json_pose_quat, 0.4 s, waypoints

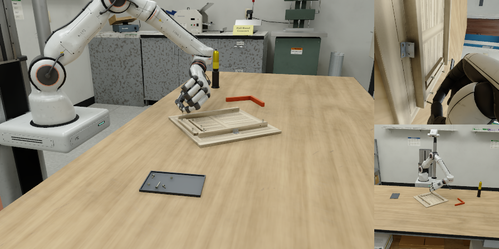R 497 167 811, -53 -59 -61, 76 -65 -4, 0, tips 25 59 154, 26 75 156, 9 62 99, -14 58 88, -30 57 80. Base. Camera 858 -913 1167, -28 90 -34, 96 29 -1
{"arm": {"position": [0.497, 0.167, 0.811], "rotation": [0.169, 0.810, 0.384, -0.410], "gripper": 0.000, "thumb": [0.025, 0.059, 0.154], "index": [0.026, 0.075, 0.156], "middle": [0.009, 0.062, 0.099], "ring": [-0.014, 0.058, 0.088], "little": [-0.030, 0.057, 0.080]}, "base": [0.000, 0.000, 0.000]}

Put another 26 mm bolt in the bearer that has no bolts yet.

{"arm": {"position": [0.496, 0.165, 0.807], "thumb": [0.025, 0.060, 0.154], "index": [0.026, 0.074, 0.156], "ring": [-0.014, 0.058, 0.089]}}
